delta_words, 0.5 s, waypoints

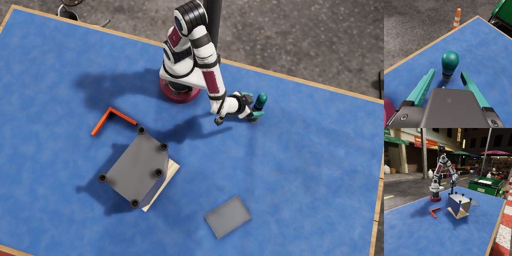R 214 1141 446, 57 77 30, 48 0 -88, 66. Camera 1307, -1 95 30, 100 1 0

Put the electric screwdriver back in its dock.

R left 29 up 15 near 17 cw 1 open 8
